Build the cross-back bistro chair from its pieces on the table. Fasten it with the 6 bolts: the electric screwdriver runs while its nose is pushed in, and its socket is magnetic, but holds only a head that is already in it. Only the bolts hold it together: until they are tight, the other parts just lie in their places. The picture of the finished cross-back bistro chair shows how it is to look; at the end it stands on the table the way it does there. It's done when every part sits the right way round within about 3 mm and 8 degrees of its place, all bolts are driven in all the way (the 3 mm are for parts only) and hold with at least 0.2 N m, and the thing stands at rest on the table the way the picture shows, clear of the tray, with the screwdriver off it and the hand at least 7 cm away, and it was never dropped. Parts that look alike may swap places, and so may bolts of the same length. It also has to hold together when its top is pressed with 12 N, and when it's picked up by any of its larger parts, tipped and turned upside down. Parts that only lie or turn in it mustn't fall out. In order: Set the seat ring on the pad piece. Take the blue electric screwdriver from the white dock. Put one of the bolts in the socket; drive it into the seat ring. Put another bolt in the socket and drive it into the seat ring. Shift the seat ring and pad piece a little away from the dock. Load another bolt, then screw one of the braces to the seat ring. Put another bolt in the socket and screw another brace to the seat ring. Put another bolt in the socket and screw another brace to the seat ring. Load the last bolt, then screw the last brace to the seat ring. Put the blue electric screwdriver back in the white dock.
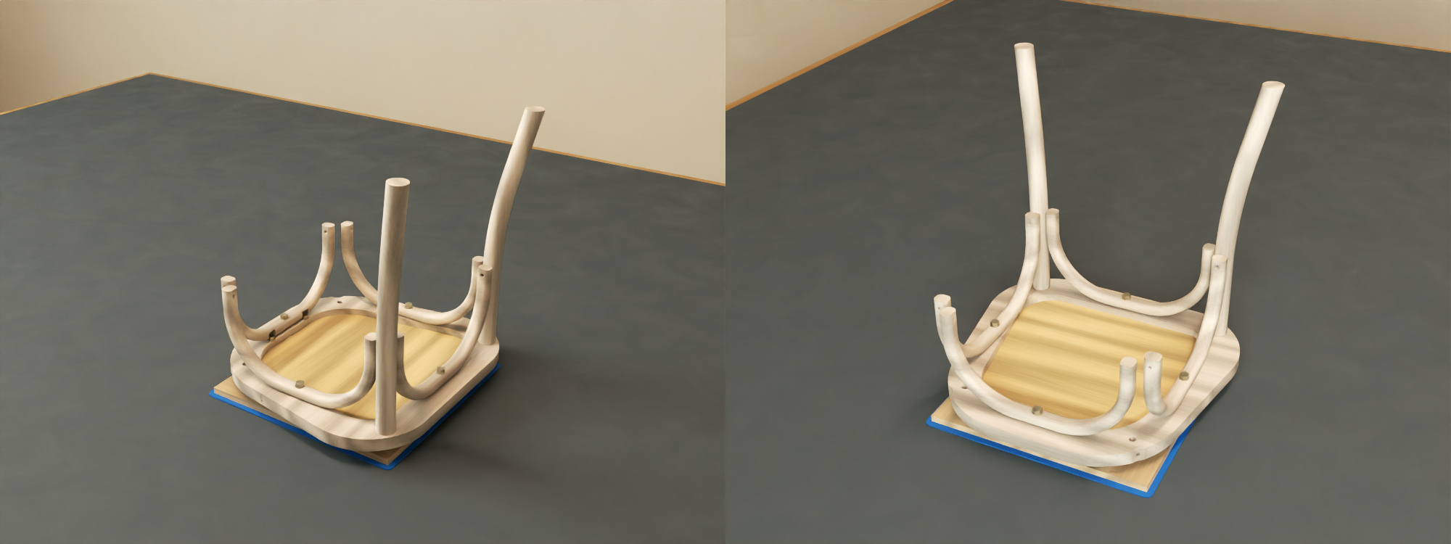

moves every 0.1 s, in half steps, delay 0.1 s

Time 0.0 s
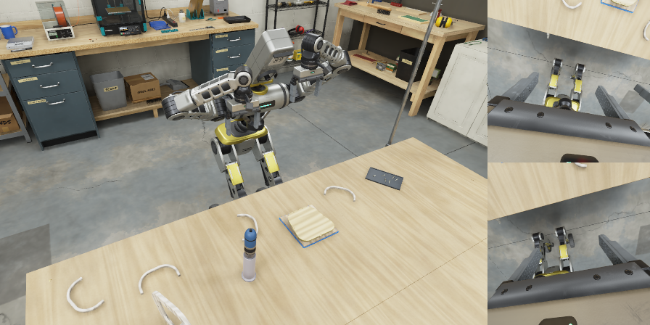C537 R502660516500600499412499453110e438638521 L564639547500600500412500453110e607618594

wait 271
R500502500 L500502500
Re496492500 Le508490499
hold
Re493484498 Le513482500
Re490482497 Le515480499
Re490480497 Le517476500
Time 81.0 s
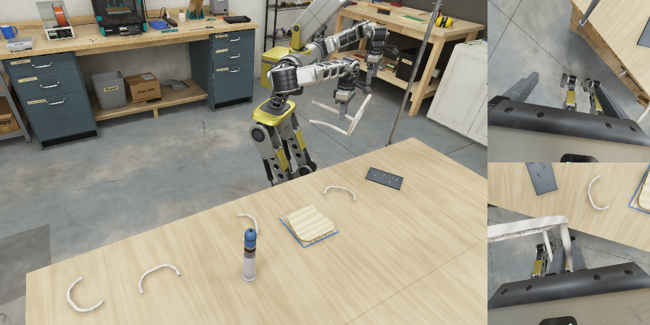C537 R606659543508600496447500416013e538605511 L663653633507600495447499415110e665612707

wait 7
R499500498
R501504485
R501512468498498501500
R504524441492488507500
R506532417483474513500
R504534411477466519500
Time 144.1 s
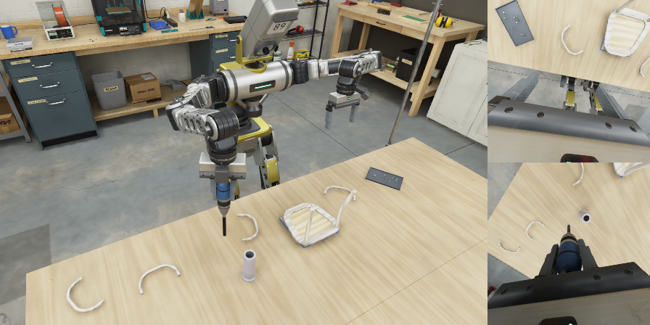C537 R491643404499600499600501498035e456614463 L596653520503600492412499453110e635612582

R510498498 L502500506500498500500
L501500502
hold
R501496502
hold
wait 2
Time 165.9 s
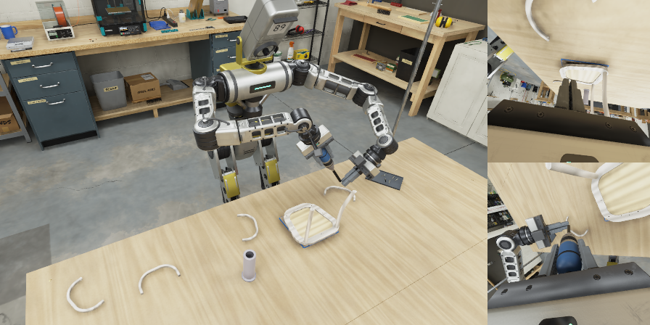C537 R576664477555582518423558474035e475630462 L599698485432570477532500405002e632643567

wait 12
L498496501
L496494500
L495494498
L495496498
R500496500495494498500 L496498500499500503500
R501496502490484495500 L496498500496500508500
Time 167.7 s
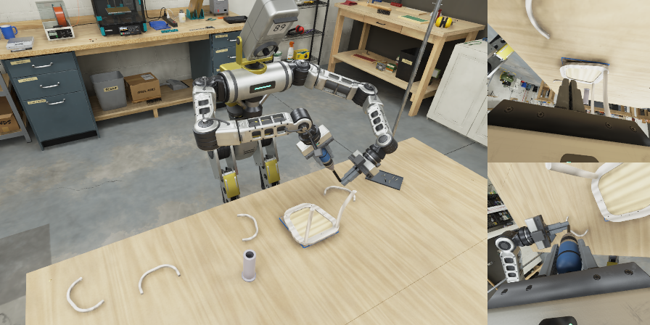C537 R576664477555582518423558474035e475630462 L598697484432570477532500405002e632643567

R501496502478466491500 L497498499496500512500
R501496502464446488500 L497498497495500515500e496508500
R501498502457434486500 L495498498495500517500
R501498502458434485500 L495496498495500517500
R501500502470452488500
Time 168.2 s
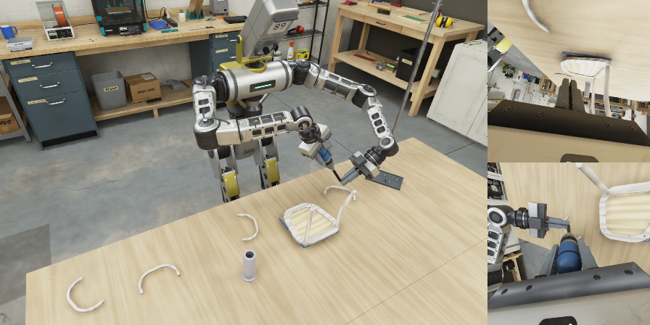C537 R576664477554582517444550434035e475630462 L597697484425561475532500405002e632645568

R501498502485474493500 L497498499497500503500
R501498502509512501500
R501500502535548508500 L498498501
R501500502552574513500
R501500502559588517500e496494500
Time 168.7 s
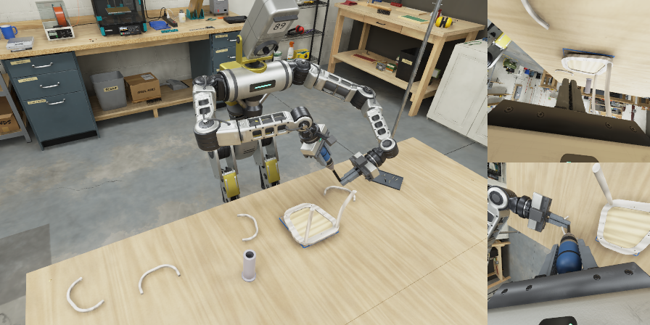C537 R576664477554582518449548429035e475631462 L597697484422557474532499405002e631647568

R499498503562592518500 L499498498
R498498501562590518500
R498500501559584517500
R500500500555576516500e497494499
R501500502536552510500
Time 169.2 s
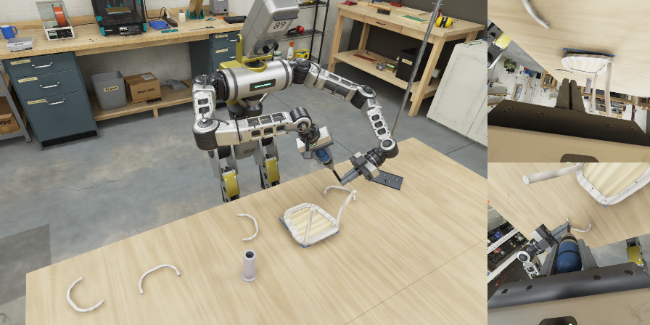C537 R576664477555582517417552519035e475630462 L597696484422557474532499405002e631646568

R501498502
R501496502490482495500
R500498500469450490500 L498498501
R501500502459434487500
R501500502457434486500
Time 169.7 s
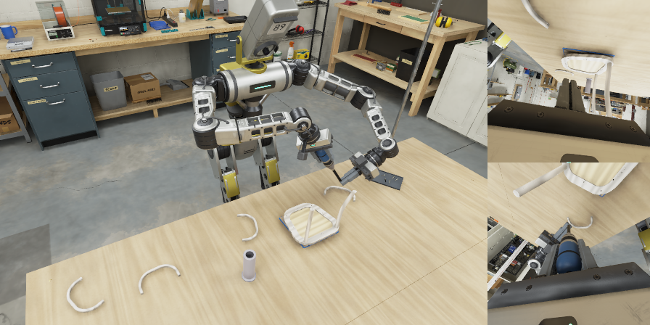C537 R576664477555582517417550526035e475629462 L597696484423557474532499405002e631647568

R501500502464446488500 L499498498
R500498500475460490500 L497496499
R500500500487476494500
L497498499501500502500
hold
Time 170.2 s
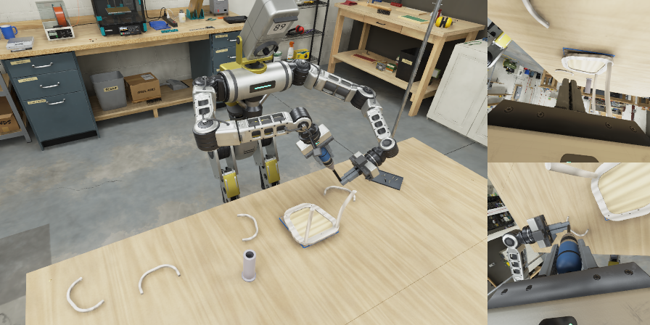C537 R576664477555582518423558474035e475631462 L597696484423558473532499405002e631647568

R501500502
hold
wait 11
L499498498500500500514
L500500500500500500511
L501502502
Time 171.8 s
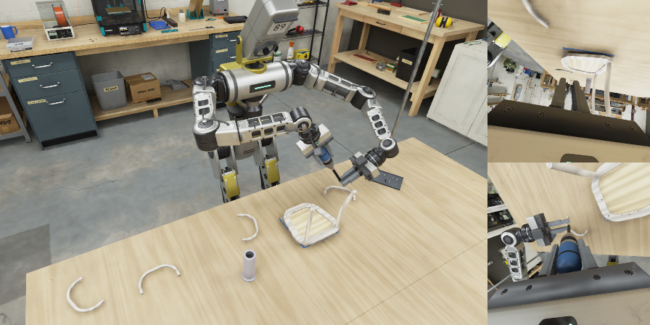C537 R576664478555582519423558473035e475631462 L597696483423558474532500405016e631647568

R502500499500502500500 L505502502
L510502505
L520498508
L529494509
L529490509
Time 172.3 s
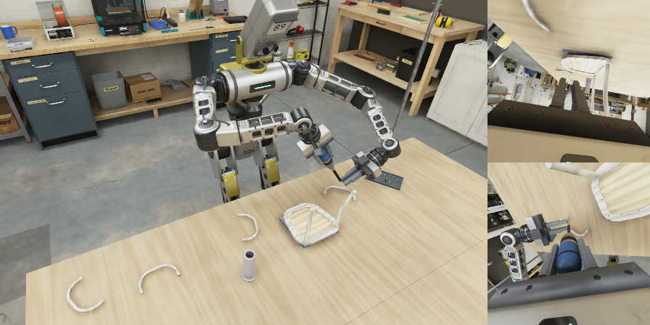C537 R576664478555582518423558474035e475631462 L600696485422557474532500405013e631647568

L520494508
L508498505
L503500501
hold
hold
hold
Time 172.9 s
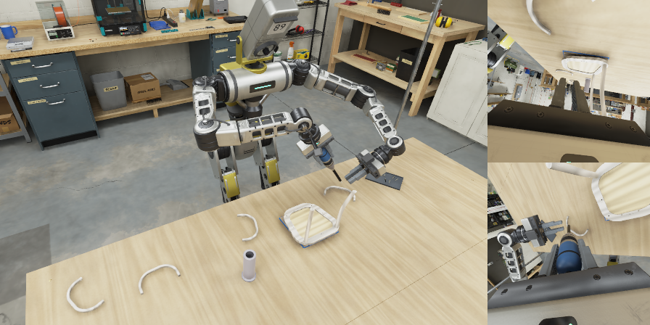C537 R576664477555582518423558474035e475631462 L603695486422557474532500405013e632646569

hold
hold
hold
hold
hold
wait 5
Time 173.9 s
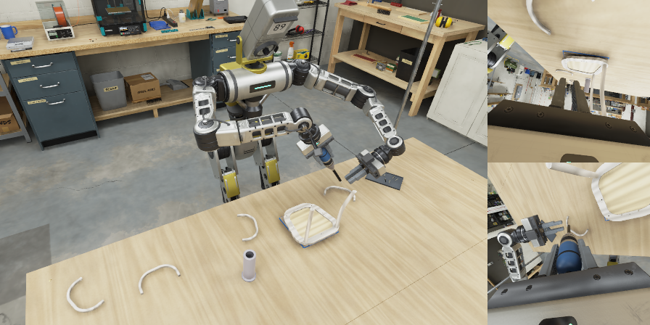C537 R576664477555582518423558474035e475631462 L603695486422557474532500405013e632646569

hold
hold
hold
hold
hold
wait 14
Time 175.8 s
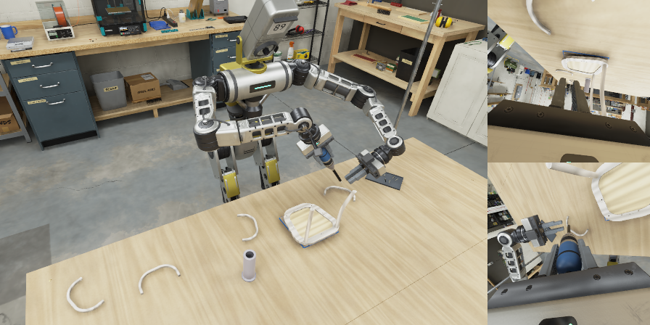C537 R576664477555582518423558474035e475631462 L603695486422557474532500405013e632646569

hold
hold
hold
hold
hold
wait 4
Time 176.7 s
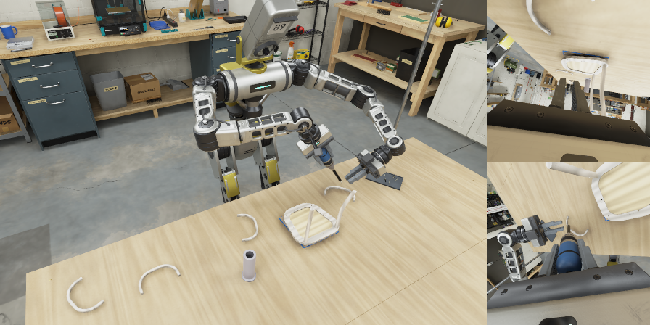C537 R576664477555582518423558474035e475631462 L603695486422557474532500405013e632646569

hold
hold
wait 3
R493494498498500501500 L507500506
R486486497496498506500 L517500517
R476494492492494518500e506470500 L531504527491508493500e508490521
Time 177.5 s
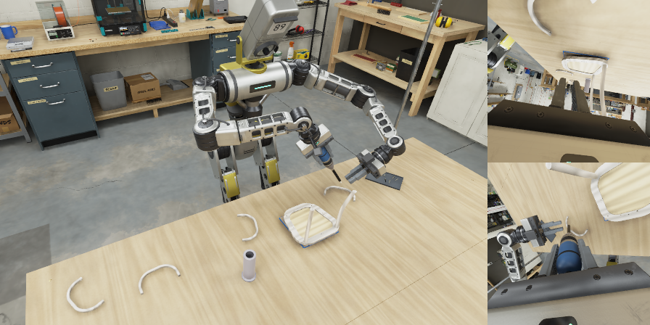C537 R575663477554582517422557473035e475630462 L604695487422557474532500405013e632646569

R468514488485490533500 L543508535474522482500
R464530488482488543500 L547510536465532474500
R464532490479486546500 L544510533462538471503
R466536489481486547500 L539508530461540470500
R469540490482486545500 L536506527461542470500
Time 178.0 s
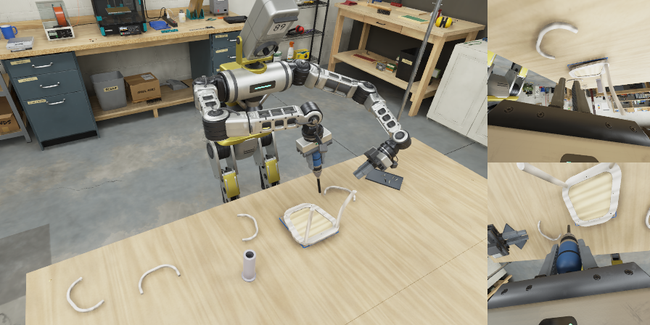C537 R567669474521598507412522458035e482623464 L615697496429566476505470405016e634645576

R476536494487490535500 L535506526464544471496
R489524498 L532506524466546470500
R496512500500500504500 L530506525466546472500e504486516
R498504501500500500500 L530506523468548471500
L530506523468548471500
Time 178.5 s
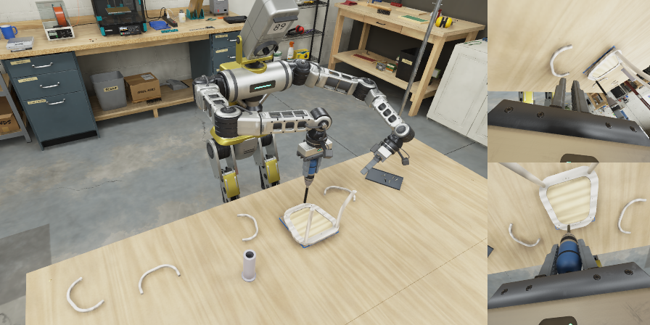C537 R563676473500600500412500453035e491622466 L624699503439577480457447427012e635643581

R500498500 L530506523471550472500
L530506523473552474503
L530506523474552475500
L530506523474554475496
L530506523476554475500
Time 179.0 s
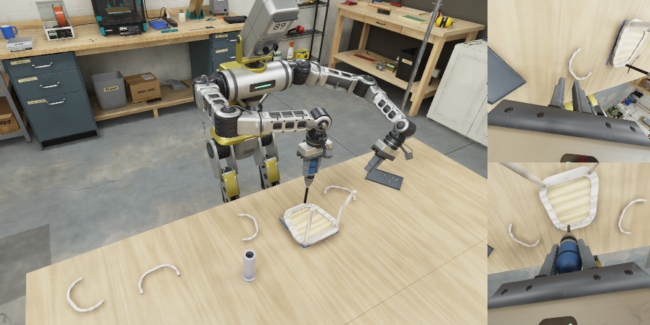C537 R563676473501600500412500452035e490621466 L632700509452586484418449472012e636641585

L530506523480554475500
L527508522480556475500
L529510521481558477500
L532510522483558476500e502490510
L532508522485558478500
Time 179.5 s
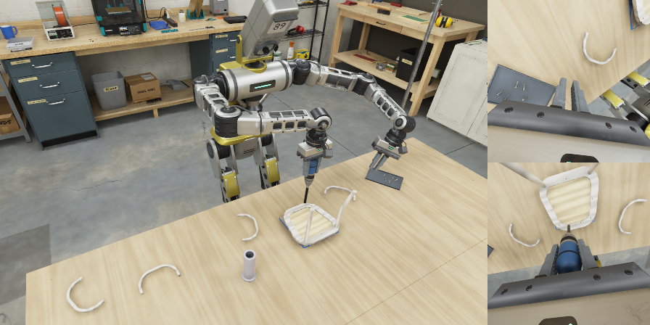C537 R563676473501600500412501452035e490621466 L640703515465593489409469528011e636640588

L530506523488558479500
L530510525490560478500
L532510522491560480500
L532512524493560481500
L536516527495562481500
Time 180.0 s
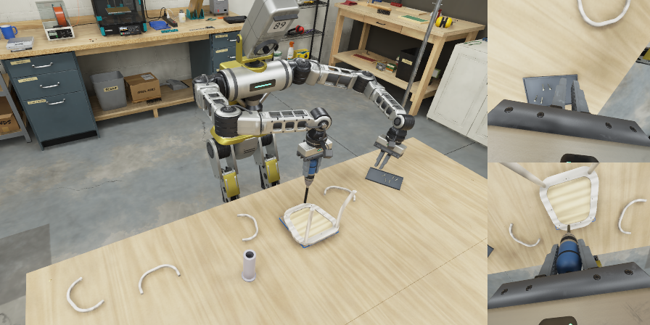C537 R563676473501600500412501452035e490621466 L649705522480598494434491575011e636639592

L536520527497562480500
L536524527498562482500
L535534526499554485500
L535546526500540489500
L523546517502524493500
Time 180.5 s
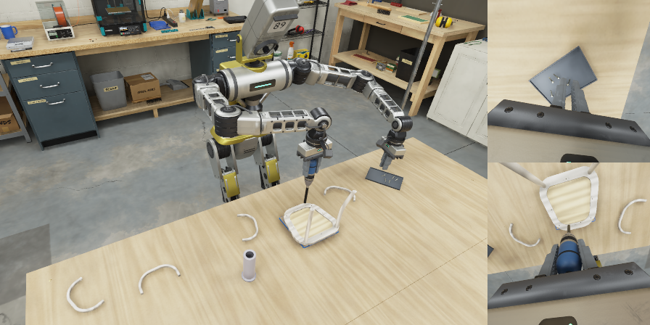C537 R563676473501600500412501452035e490621466 L658713529494600499481500598011e636639594

L509534507500510496500
L499518503
L498506501
hold
hold
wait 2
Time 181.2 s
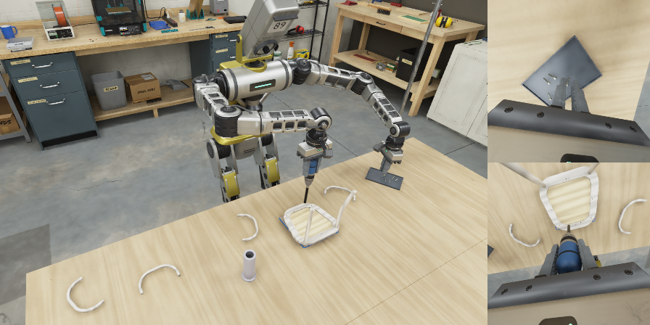C537 R563676473501600500412501452035e490621466 L660719531497600500489500599011e635641594

hold
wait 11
R499500503
R495504504
R493508505
R493508505
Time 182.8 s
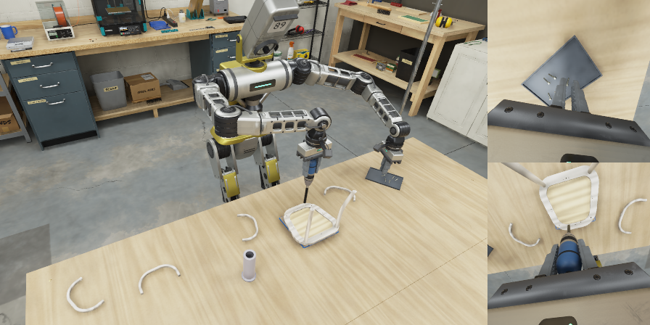C537 R562677473501600500412501452035e490621466 L660719531497600500489500599011e635641594

R496508501
R498506501
hold
hold
hold
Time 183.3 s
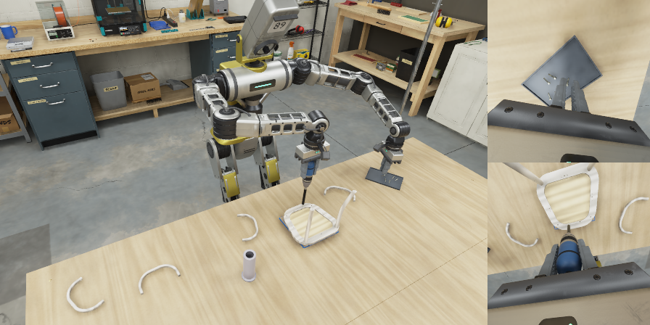C537 R561679474501600500412500452035e489623466 L660719531497600500489500599011e635641594

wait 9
R500500500
R502502499
R502504499
R501502502
R499500503
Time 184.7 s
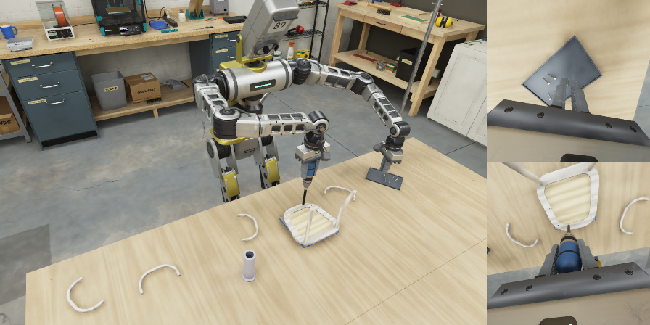C537 R562680474501600500412501452035e490623466 L660719531497600500489500599011e635641594

R498500501
hold
R502500499
hold
R501498504
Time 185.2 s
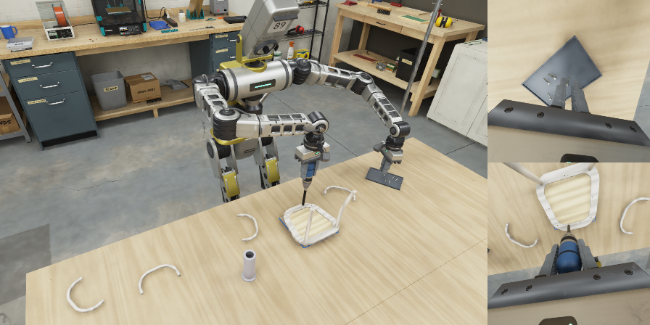C537 R562680474501600500412501452035e489623466 L660719531497600500489500599011e635641594

R497498503
R497498499
R499498496
R504498499501500502500
hold
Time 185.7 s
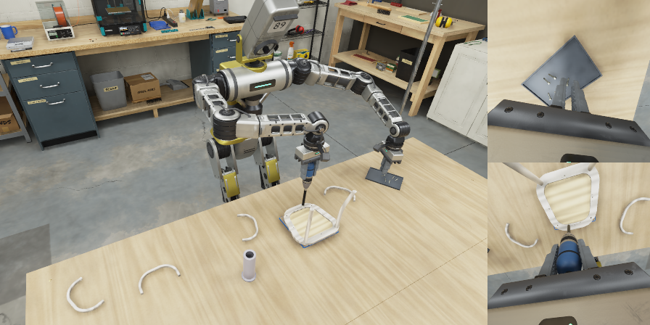C537 R561680474501600500412501452035e489623465 L660719531497600500489500599011e635641594

R500498504
R495496504
R496498501
R499500498
hold
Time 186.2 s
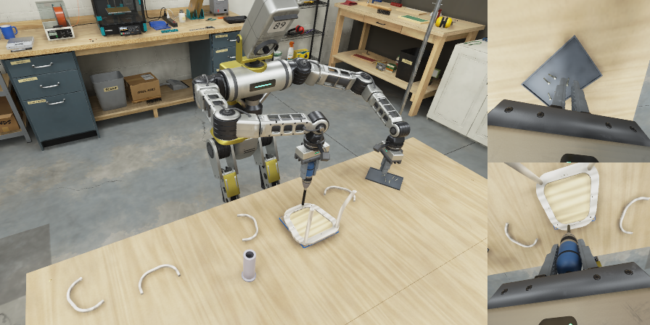C537 R561680474500600500412500452035e489623466 L660719531497600500489500599011e635641594

R500500500
hold
hold
hold
hold
